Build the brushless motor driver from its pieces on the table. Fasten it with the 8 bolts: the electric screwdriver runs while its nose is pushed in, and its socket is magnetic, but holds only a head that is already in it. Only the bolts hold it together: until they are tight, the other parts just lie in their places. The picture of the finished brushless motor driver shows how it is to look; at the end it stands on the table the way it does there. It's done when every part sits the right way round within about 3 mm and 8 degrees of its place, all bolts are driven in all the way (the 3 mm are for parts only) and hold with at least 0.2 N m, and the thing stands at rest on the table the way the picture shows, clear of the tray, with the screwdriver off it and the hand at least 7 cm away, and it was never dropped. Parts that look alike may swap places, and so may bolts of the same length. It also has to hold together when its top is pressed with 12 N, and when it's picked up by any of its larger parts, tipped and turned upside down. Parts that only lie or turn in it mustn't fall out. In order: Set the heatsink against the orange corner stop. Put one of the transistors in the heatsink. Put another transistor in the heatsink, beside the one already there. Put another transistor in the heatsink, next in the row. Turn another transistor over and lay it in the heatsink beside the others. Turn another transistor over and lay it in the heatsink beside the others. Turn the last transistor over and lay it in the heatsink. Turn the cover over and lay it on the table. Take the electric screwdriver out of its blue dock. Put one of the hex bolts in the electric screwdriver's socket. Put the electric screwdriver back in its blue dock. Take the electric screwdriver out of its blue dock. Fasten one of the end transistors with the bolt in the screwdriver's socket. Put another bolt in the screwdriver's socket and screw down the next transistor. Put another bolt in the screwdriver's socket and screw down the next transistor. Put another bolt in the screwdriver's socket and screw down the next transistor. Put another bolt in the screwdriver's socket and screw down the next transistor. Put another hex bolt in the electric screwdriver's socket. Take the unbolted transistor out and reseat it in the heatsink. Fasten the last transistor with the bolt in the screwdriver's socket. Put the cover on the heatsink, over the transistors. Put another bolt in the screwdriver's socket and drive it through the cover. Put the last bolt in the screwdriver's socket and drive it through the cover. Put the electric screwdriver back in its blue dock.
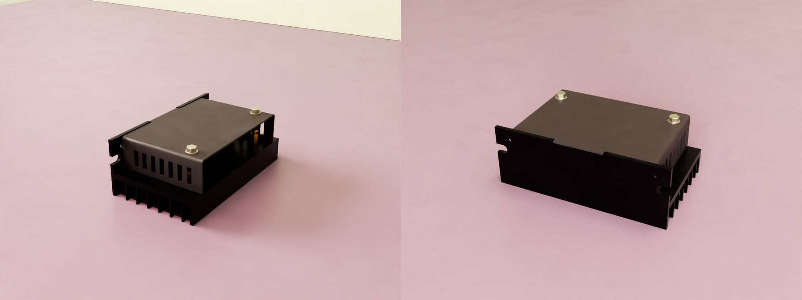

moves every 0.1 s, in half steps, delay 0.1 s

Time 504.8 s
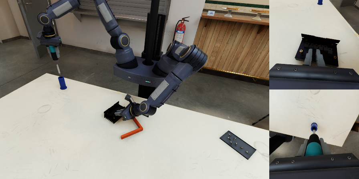C535 R377604480501600501400501500033e440509511 L484658411429558540549500587011e569561401

R537498475500506500500
R559498458498510501500
R580500444498512501500
R589502440500512500500
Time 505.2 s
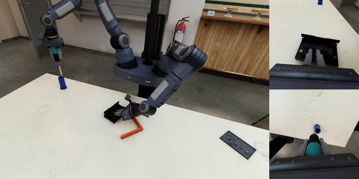C535 R382604476501600501400501503033e442508511 L484658411429558540549500587011e569561401

R593502438500512500500
R593502438498514499500
R589502440498514499500
R588500438498514501500
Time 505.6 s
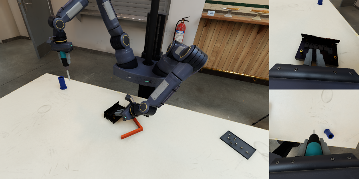C535 R403606462500600500401500513033e446506512 L484658411429558540549500587011e569561401

R586500438500514500500
R590500435500514500500
R592502435498514501500
R594504436498514501500
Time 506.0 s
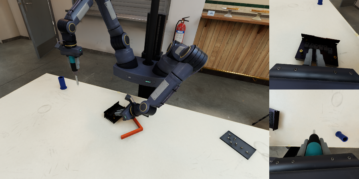C535 R420606448500600500403500523033e448505509 L484658411429558540549500587011e569561401

R593504438498514499500
R593502438499514498500
R593500438498514501500
R589500440498514501500
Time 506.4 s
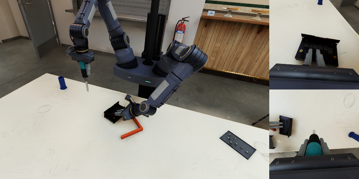C535 R440608435500600499406500533033e450506500 L484658411429558540549500587011e569561401

R592500437498514501500
R590502435499514498500
R590504435498514499500
R583510441498514501500
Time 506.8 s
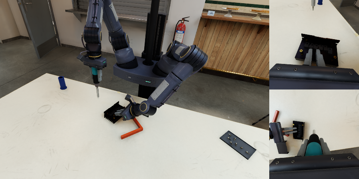C535 R458609421500600499410500543033e455507488 L484658411429558540549500587011e569561401

R571520451498512501500
R548536466
R524548483
R509552495 L499500502
